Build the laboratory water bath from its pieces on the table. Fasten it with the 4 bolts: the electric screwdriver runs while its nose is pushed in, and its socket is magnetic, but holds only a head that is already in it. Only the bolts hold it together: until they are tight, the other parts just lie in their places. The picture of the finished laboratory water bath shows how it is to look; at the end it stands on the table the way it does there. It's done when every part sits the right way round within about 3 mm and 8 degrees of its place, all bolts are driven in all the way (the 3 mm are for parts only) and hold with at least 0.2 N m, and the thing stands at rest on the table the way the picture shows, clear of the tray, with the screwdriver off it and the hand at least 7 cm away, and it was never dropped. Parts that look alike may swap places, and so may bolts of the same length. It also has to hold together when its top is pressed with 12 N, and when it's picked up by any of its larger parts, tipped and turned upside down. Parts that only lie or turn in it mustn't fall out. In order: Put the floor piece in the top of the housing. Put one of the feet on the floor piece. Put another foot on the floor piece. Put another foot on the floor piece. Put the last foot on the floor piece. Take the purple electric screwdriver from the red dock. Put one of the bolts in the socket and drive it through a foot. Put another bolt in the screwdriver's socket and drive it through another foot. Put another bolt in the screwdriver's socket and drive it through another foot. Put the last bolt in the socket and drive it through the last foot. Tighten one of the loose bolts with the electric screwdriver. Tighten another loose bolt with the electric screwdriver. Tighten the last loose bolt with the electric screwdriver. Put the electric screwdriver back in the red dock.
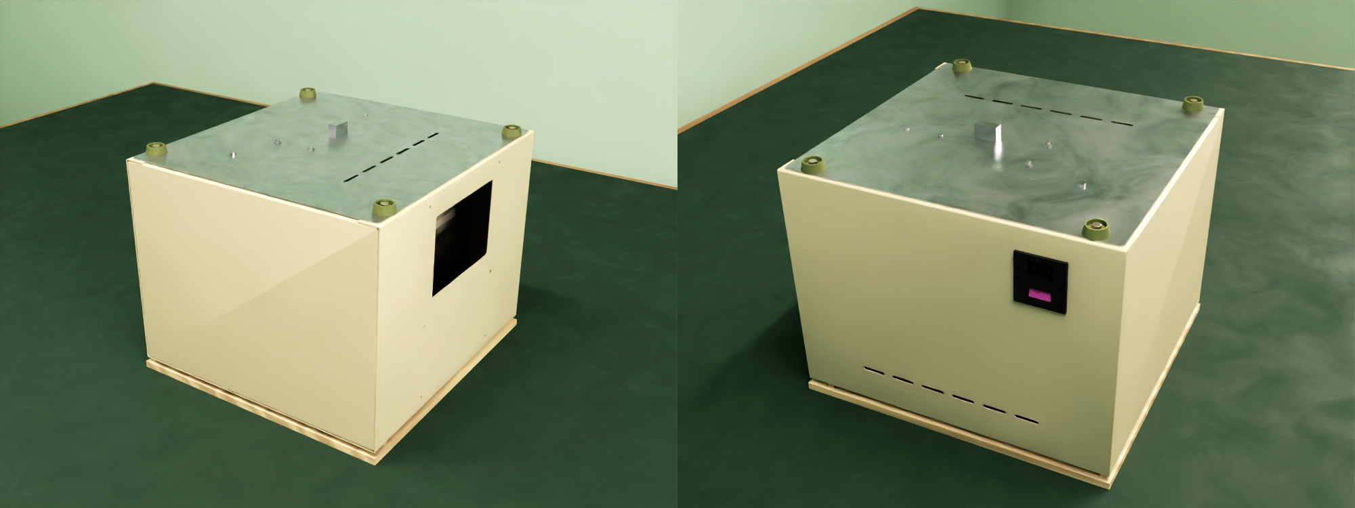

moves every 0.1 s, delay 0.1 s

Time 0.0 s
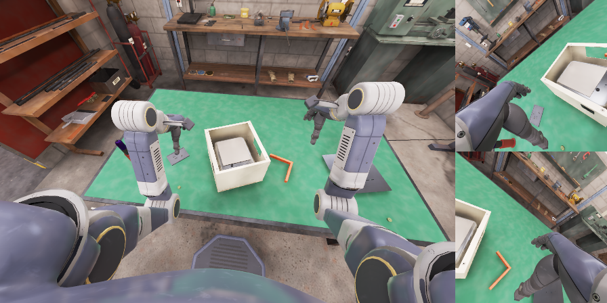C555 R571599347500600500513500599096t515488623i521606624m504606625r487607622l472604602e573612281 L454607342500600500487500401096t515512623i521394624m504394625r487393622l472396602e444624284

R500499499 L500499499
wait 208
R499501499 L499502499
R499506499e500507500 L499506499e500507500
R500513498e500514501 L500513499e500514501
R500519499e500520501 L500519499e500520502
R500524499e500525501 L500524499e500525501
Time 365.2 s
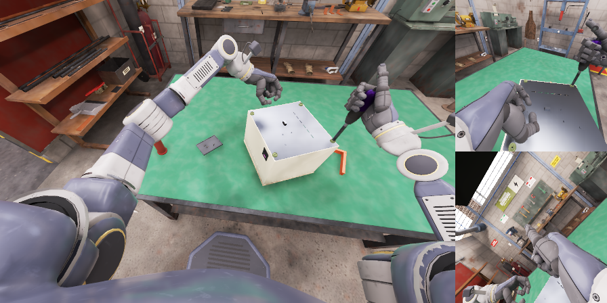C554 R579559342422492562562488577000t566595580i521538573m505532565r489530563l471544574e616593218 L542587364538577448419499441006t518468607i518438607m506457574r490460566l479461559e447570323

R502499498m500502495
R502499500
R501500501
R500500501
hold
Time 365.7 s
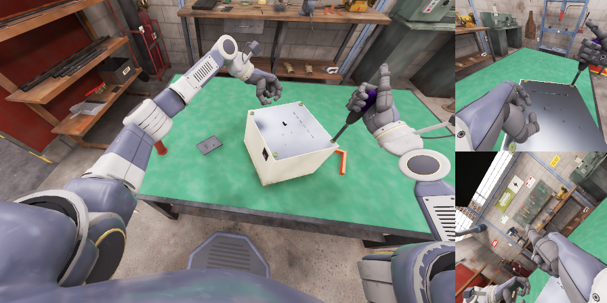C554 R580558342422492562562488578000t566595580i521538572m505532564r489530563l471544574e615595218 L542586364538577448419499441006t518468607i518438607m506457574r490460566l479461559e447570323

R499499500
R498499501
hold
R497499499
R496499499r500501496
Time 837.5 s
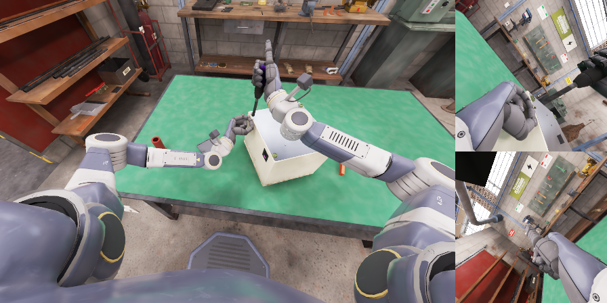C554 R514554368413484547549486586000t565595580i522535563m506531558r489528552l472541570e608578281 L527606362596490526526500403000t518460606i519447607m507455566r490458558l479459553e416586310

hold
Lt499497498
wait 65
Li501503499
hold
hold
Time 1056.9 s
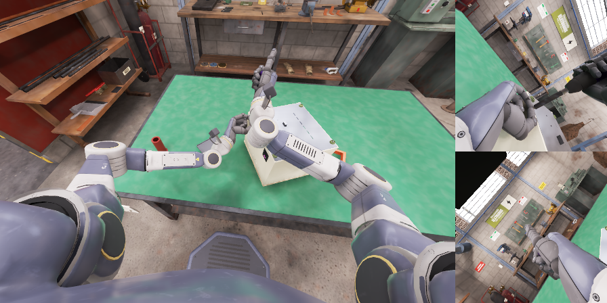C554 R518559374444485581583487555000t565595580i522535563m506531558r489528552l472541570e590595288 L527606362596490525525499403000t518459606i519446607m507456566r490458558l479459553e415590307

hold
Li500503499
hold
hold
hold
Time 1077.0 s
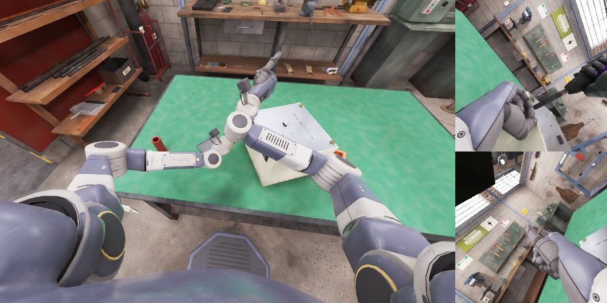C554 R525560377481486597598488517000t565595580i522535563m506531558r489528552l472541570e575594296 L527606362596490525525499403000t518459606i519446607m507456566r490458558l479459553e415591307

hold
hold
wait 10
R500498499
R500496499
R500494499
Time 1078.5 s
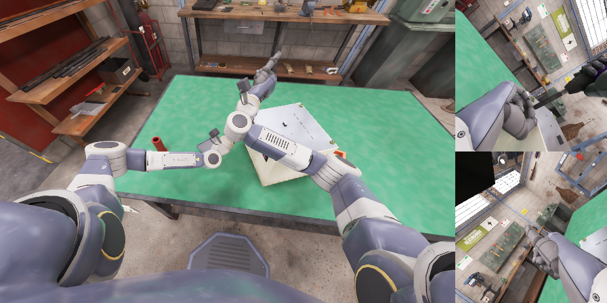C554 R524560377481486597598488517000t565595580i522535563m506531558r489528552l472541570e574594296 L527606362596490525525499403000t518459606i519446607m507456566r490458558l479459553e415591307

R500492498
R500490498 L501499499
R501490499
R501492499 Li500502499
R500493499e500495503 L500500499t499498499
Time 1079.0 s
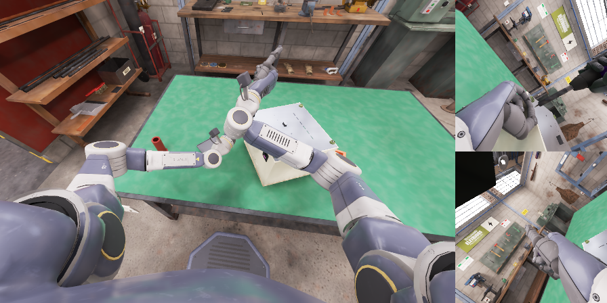C554 R524556377481486597598488517000t565595580i522535563m506531558r489528552l472541570e574593297 L527605362596490525525499403000t519458606i520447606m507456566r490458558l479459553e415590307

hold
Li500502500
hold
hold
R501499498499500500500
hold
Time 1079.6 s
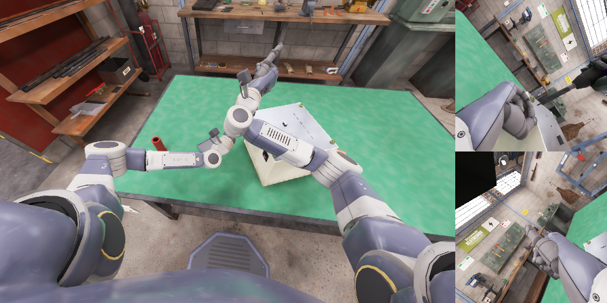C554 R524555377481486597598488517000t565595580i522535563m506531558r489528552l472541570e574592298 L527606362596490525525499403000t518458606i519448607m507456566r490458558l479459553e415590307

hold
hold
R500499499
hold
hold
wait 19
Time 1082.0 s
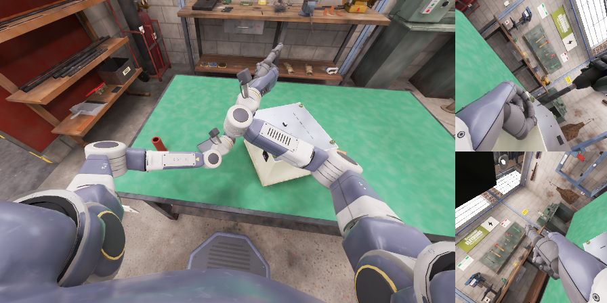C554 R524555377481486597598488517000t565595580i522535563m506531558r489528552l472541570e574592298 L527606362596490525525499403000t518458606i519448607m507456566r490458558l479459553e415590307

hold
hold
hold
hold
hold
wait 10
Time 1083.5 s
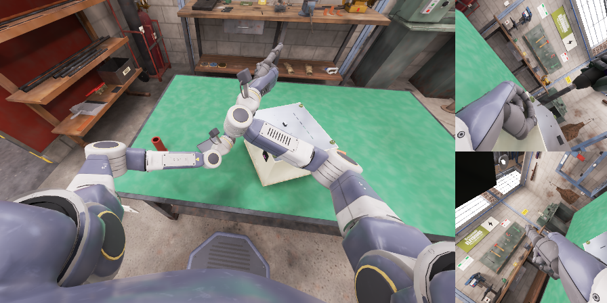C554 R524555377481486597598488517000t565595580i522535563m506531558r489528552l472541570e574592298 L527606362596490525525499403000t518458606i519448607m507456566r490458558l479459553e415590307

hold
hold
hold
hold
hold
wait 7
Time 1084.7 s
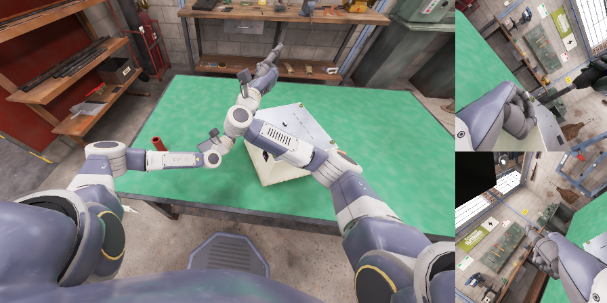C554 R524555377481486597598488517000t565595580i522535563m506531558r489528552l472541570e574592298 L527606362596490525525499403000t518458606i519448607m507456566r490458558l479459553e415590307

hold
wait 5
Lt500502499i500498500m500500502r500500502l501500501
Lt499508502i499493501m500500505r500500504l500500502
Lt499510502i498490501m500500504r500500504l501502504
Lt500509502i499492501r500500504
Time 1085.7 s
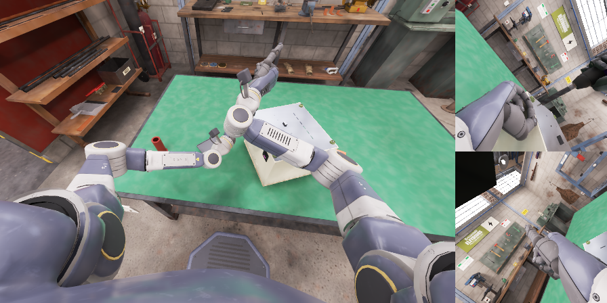C554 R524555377481486597598488517000t565595580i522535563m506531558r489528552l472541570e574592298 L527606362596490525525499403000t518460606i519446607m507456568r490458560l479459554e415590307

Lt500508501m499500502r500500502l500501504
Lr500500502l500500502
Lm500500504r500501501l500500502
Lm500500502r500501501
Lt499502500m500500502r500501501
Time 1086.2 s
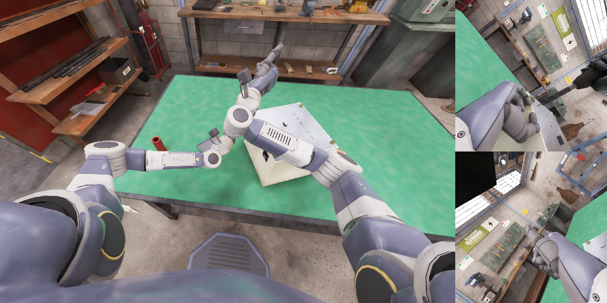C554 R524555377481486597598488517000t565595580i522535563m506531558r489528552l472541570e574592298 L527606362596490525525499403007t518469606i518438608m506456572r490458564l479461559e415590307

Lm500500501
Lr500501501
Lt500498499i500502499
Lt500496499i500504499m500500497r500500497l500500497
hold
Lm500500497
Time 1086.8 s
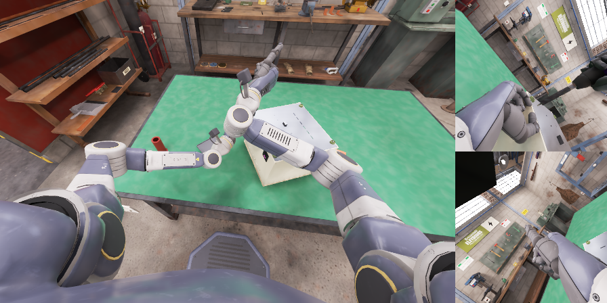C554 R524555377481486597598488517000t565595580i522535563m506531558r489528552l472541570e574592298 L527606362596490525525499403005t517468605i518440607m506457572r490460564l479461558e415590307

Lt500498500m500500497r500500497l501500498
Li500499500m500500497l500499498
Lr500499498
Lt501501500r500499500
Li500499500m500500501l500500501
Lt500501501m500500502r500500502
Lt500501501i500498501m500500503l500501502
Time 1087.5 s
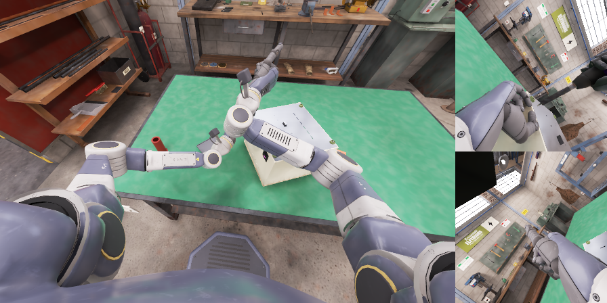C554 R524555377481486597598488517000t565595580i522535563m506531558r489528552l472541570e574592298 L527606362596490525525499403003t518466605i518440607m506457568r490459561l478460555e415590307

R504494500500499500500 L495497497500500501500r500500502
R509488501500498500500 L488495495500500502500t499502501m500500504r500500502l500500502
R519485505500495499500e521495495 L487483499500501505500m500500504r500500502
R530487511500492499500 L491468505500502509500t500501500r500500502l500500502
R541490515500489499500e543498479 L498468520500503512500i499500500
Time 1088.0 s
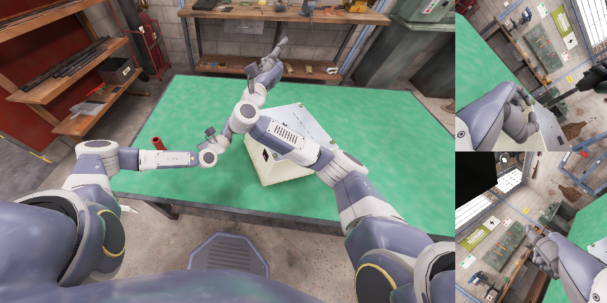C554 R528551378477486596597487521000t565595580i522535563m506531558r489528552l472541570e579591297 L523602362597494524525500403005t517468607i518438608m506457573r490459564l478460558e410586306

R548494516500488498500 L505478536499504513500r500501502l501501501
R549497517500488498500e544498470 L508489545500503513500
R548500517500487499500 L507499547500503513500
R546500516500487498500e533494471 L506510545500503513500
R546502516500488498500 L505520541500502514500
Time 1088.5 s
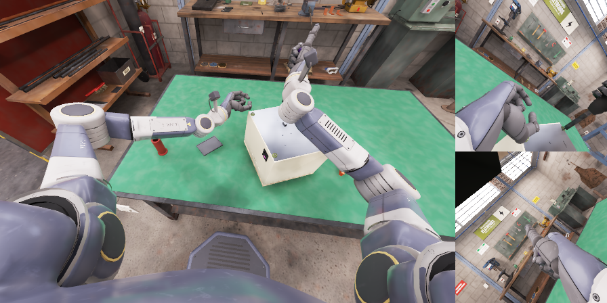C554 R551549388457486589590485541000t565595580i522535563m506531558r489528552l472541570e600590283 L525594381597517518518505402006t518468606i518438608m506457574r490460566l479461559e414564315

R541506514500490499500 L504527532500502513500
R534509511500491499500 L503528524501502510500
R521511507500494499500 L501525515500501507500
R509511503500497499500 L499519508500500505500
R501508500 L499510502500500503500
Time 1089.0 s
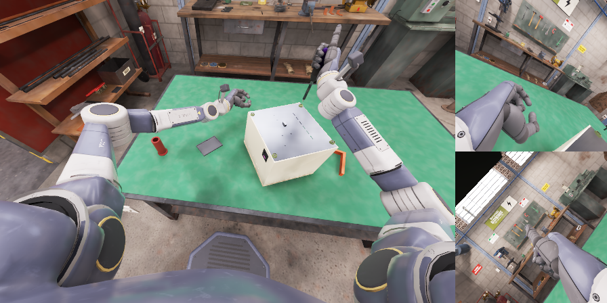C555 R570553394442486580581483556000t565595580i522535563m506531558r489528552l472541570e608590272 L527608397592536514512508401006t518468606i518438608m506457574r490460566l479461559e424569319

hold
L499500499
hold
hold
hold
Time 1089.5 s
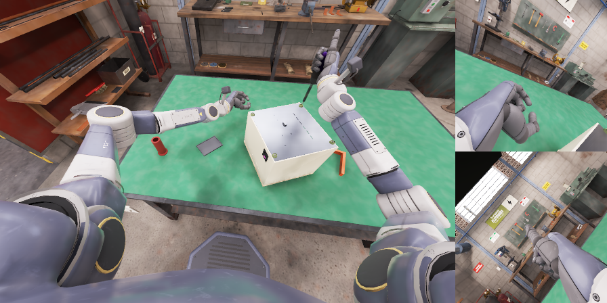C554 R571555395441487579580482557000t565595580i522535563m506531558r489528552l472541570e608592272 L527611398591538514512508401006t518468606i518438608m506457574r490460566l479461559e425571319

hold
hold
hold
hold
hold
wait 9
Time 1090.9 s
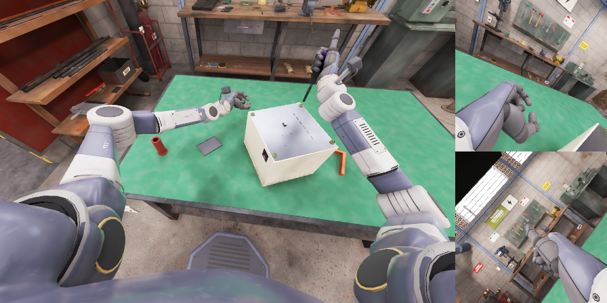C555 R571555395441487579580482557000t565595580i522535563m506531558r489528552l472541570e608592272 L527611398591538514512508401006t518468606i518438608m506457574r490460566l479461559e425571319

hold
hold
hold
hold
hold
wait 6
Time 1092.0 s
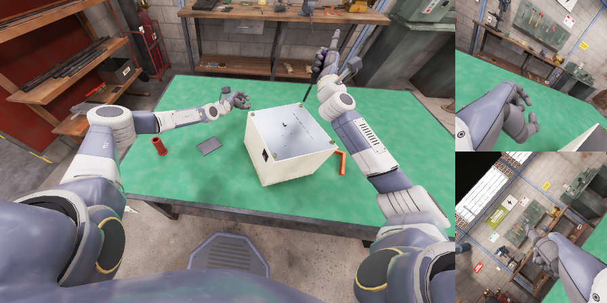C555 R571555395441487579580482557000t565595580i522535563m506531558r489528552l472541570e608592272 L527611398591538514512508401006t518468606i518438608m506457574r490460566l479461559e425571319

hold
hold
hold
hold
hold
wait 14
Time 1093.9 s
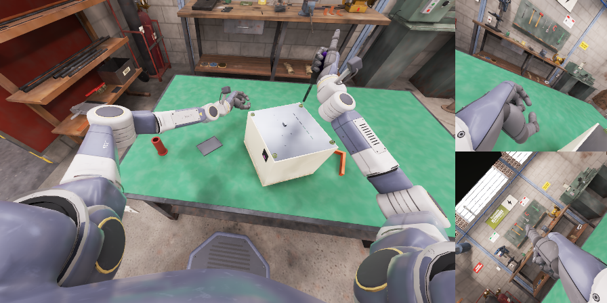C555 R571555395441487579580482557000t565595580i522535563m506531558r489528552l472541570e608592272 L527611398591538514512508401006t518468606i518438608m506457574r490460566l479461559e425571319

hold
hold
hold
hold
hold
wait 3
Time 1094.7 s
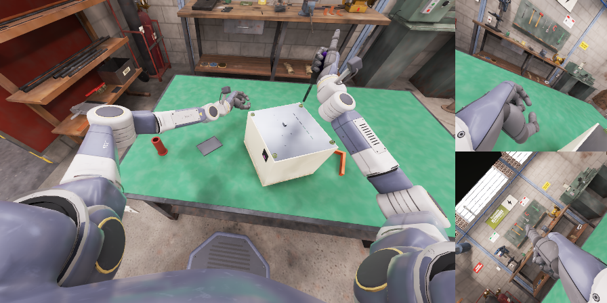C555 R571555395441487579580482557000t565595580i522535563m506531558r489528552l472541570e608592272 L527611398591538514512508401006t518468606i518438608m506457574r490460566l479461559e425571319

hold
hold
hold
hold
hold
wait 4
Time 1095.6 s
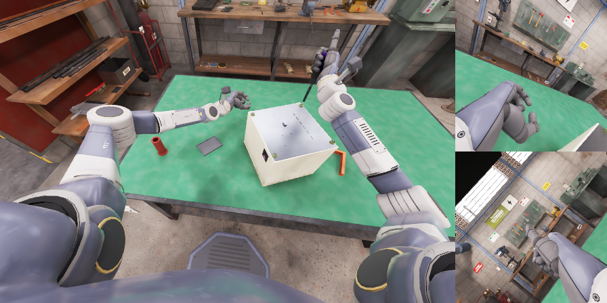C555 R571555395441487579580482557000t565595580i522535563m506531558r489528552l472541570e608592272 L527611398591538514512508401006t518468606i518438608m506457574r490460566l479461559e425571319

hold
hold
hold
hold
hold
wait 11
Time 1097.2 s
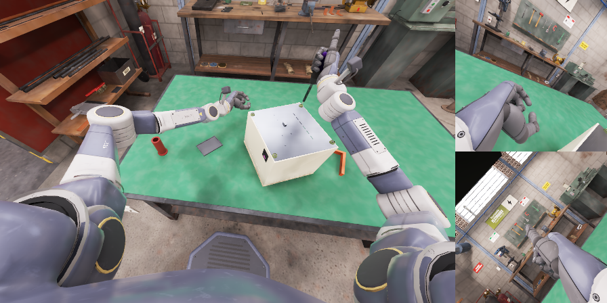C555 R571555395441487579580482557000t565595580i522535563m506531558r489528552l472541570e608592272 L527611398591538514512508401006t518468606i518438608m506457574r490460566l479461559e425571319

hold
hold
hold
hold
hold
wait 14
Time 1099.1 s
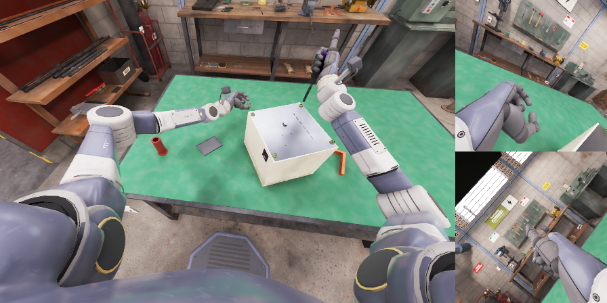C555 R571555395441487579580482557000t565595580i522535563m506531558r489528552l472541570e608592272 L527611398591538514512508401006t518468606i518438608m506457574r490460566l479461559e425571319

hold
hold
hold
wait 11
R499500498
R499501498
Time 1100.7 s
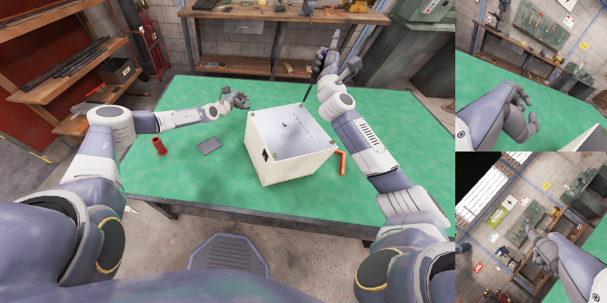C555 R571555395441487579580482557000t565595580i522535563m506531558r489528552l472541570e608592272 L527611398591538514512508401006t518468606i518438608m506457574r490460566l479461559e425571319

R497500497
R495499495
R496500495
R498500497
R499500499
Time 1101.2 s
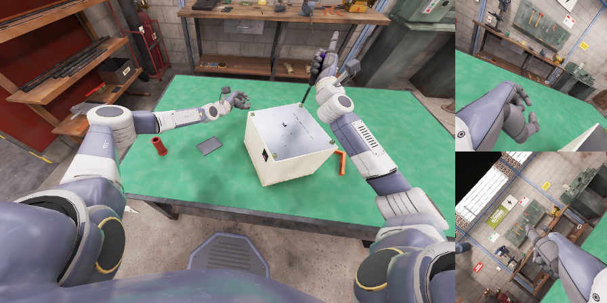C555 R570556393441487579580482557000t565595580i522535563m506531558r489528552l472541570e607593271 L527611398591538514512508401006t518468606i518438608m506457574r490460566l479461559e425571319

R499500500
R499500499
hold
hold
hold
hold
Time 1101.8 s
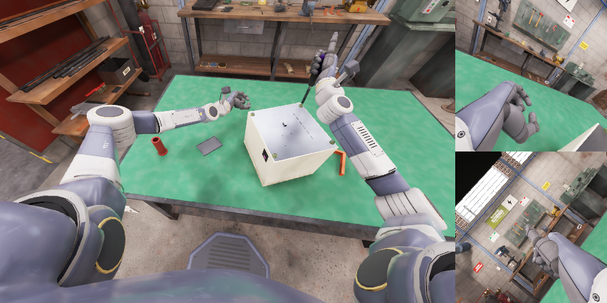C555 R570557393441487579580482557000t565595580i522535563m506531558r489528552l472541570e607594271 L527611398591538514512508401006t518468606i518438608m506457574r490460566l479461559e425571319

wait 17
R499499499
hold
hold
R499500499
hold
R499500499
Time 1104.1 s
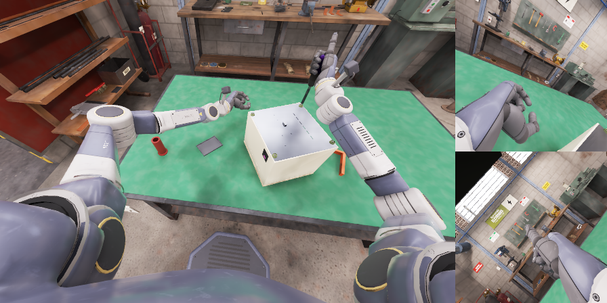C554 R570557394441487579580482557000t565595580i522535563m506531558r489528552l472541570e607594271 L527611398591538514512508401006t518468606i518438608m506457574r490460566l479461559e425571319

R499500499
R499501499
hold
R499501499
hold
R500499499
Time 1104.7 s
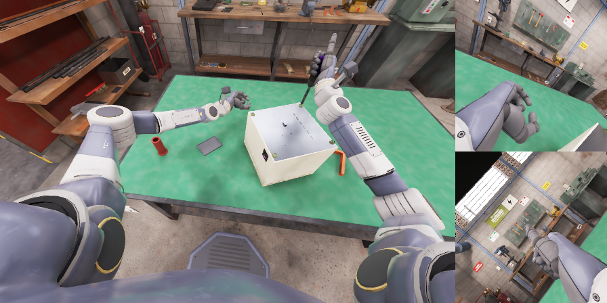C554 R570557394441487579580482557000t565595580i522535563m506531558r489528552l472541570e607595271 L527611398591538514512508401006t518468606i518438608m506457574r490460566l479461559e425571319

R500499499
hold
hold
hold
hold
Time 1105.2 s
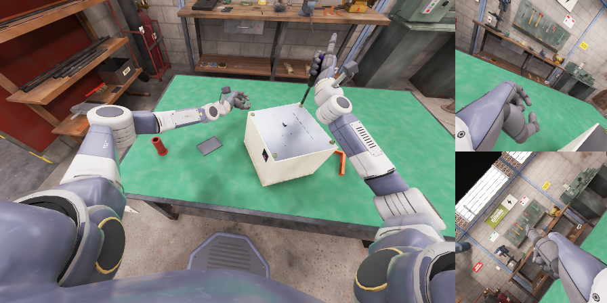C554 R570557394441487580580482557000t565595580i522535563m506531558r489528552l472541570e607594271 L527611398591538514512508401006t518468606i518438608m506457574r490460566l479461559e425571319

hold
hold
hold
R499498499
hold
R499497498
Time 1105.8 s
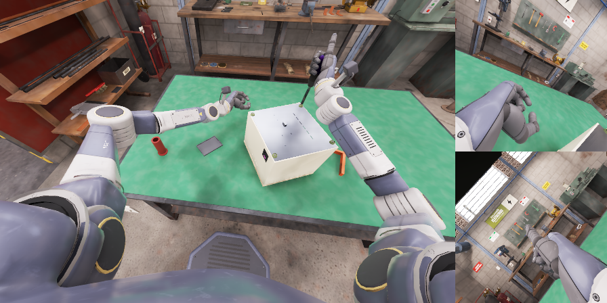C554 R570557394441487580580482557000t565595580i522535563m506531558r489528552l472541570e607594271 L527611398591538514512508401006t518468606i518438608m506457574r490460566l479461559e425571319

hold
hold
hold
hold
hold
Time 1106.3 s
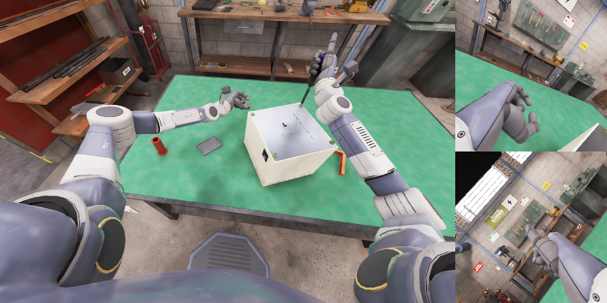C554 R569557394441487579580482557000t565595580i522535563m506531558r489528552l472541570e607594271 L527611398591538514512508401006t518468606i518438608m506457574r490460566l479461559e425570319

hold
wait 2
R500499500
R501499501
hold
hold
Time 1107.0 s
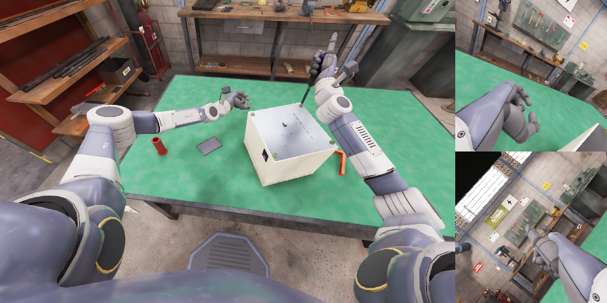C554 R570557394441487579580482557000t565595580i522535563m506531558r489528552l472541570e607594271 L527611398591538514512508401006t518468606i518438608m506457574r490460566l479461559e425571319

hold
R499499498
R500500498
R500501499
hold
R499501499
hold
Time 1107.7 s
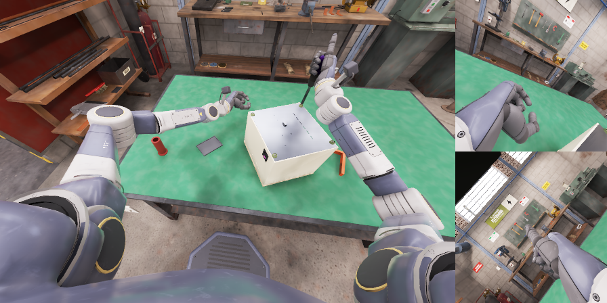C554 R570558394441487579580482557000t565595580i522535563m506531558r489528552l472541570e606595271 L527611398591538514512508401006t518468606i518438608m506457574r490460566l479461559e425571319

R499500498
R499501498
hold
R499499499
hold
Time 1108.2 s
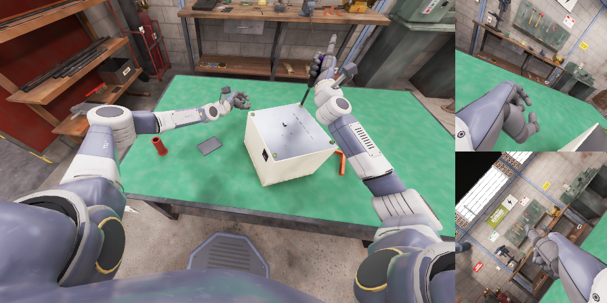C554 R570558394441487579580482557000t565595580i522535563m506531558r489528552l472541570e606595271 L527611398591538514512508401006t518468606i518438608m506457574r490460566l479461559e426571319

R500499499
hold
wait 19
R499498499
R500497499
hold
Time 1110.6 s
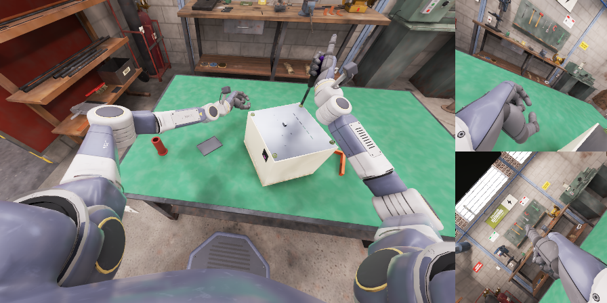C554 R570558394441487579580482557000t565595580i522535563m506531558r489528552l472541570e606595271 L527611398591538514512508401006t518468606i518438608m506457574r490460566l479461559e425571319

R500497499
R500498499
hold
R500499499
hold
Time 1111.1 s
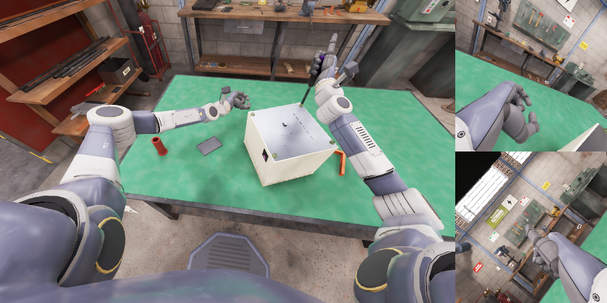C554 R570558394441487579580482557000t565595580i522535563m506531558r489528552l472541570e606595271 L527611398591538514512508401006t518468606i518438608m506457574r490460566l479461559e425570319

R500499499
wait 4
R499499499
hold
R499500499
R499500498
R499500498
R499500499
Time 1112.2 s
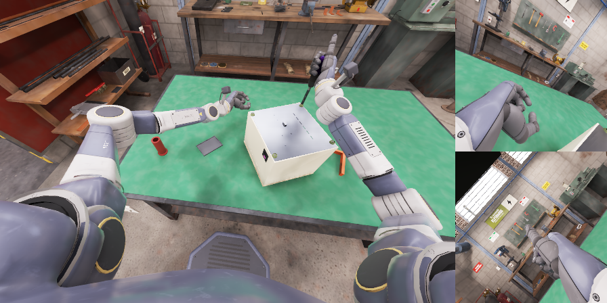C554 R570558394441487579580482557000t565595580i522535563m506531558r489528552l472541570e606595271 L527611398591538514512508401006t518468606i518438608m506457574r490460566l479461559e425571319

R499501499
R499501499
R499501499
R499502499
hold
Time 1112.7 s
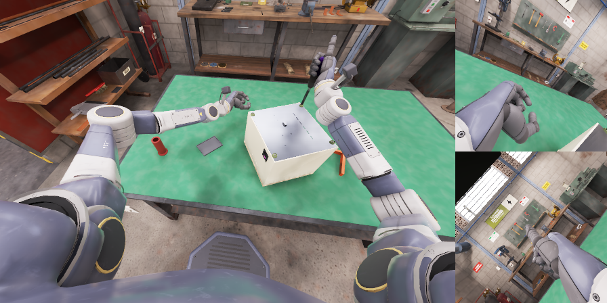C554 R570559394441487579580482557000t565595580i522535563m506531558r489528552l472541570e606596271 L527611398591538514512508401006t518468606i518438608m506457574r490460566l479461559e425571319

R500499499
hold
hold
hold
hold
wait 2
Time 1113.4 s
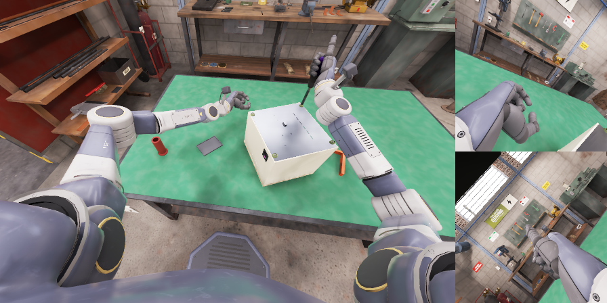C554 R570559394441487579580482557000t565595580i522535563m506531558r489528552l472541570e606595271 L527611398591538514512508401006t518468606i518438608m506457574r490460566l479461559e425571319

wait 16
R499499499
R498500499
R498500500
hold
R498499499
R498499498
R499499497
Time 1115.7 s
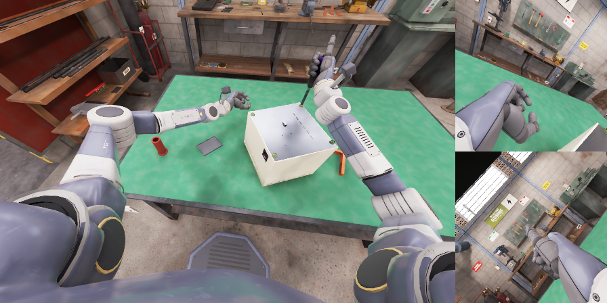C554 R570559395441488580580482557000t565595580i522535563m506531558r489528552l472541570e606595271 L527611398591538514512508401006t518468606i518438608m506457574r490460566l479461559e425571319

R500499497
R501499497
R502499497
R503499498
R502499500
